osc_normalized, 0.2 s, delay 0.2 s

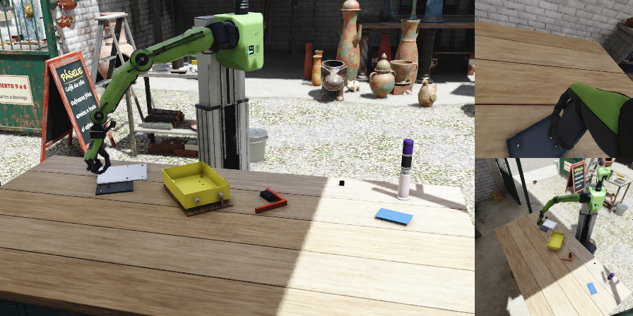R 49 -741 844, 23 30 -93, 16 -95 -27, 0, tips 18 42 105, 20 54 108, 7 44 66, -10 42 58. Base. Camera 1756 -1495 1590, -71 60 -37, 65 76 -3

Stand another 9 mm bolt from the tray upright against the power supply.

[0.001, 0.004, 0.095, 0.064, -0.023, 0.036, 1.00, 0.000, 0.000, 0.000, 0.004, -0.007, -0.004, 0.000, 0.000, 0.000, 0.000, 0.000, 0.000, 0.000, 0.000, 0.000]
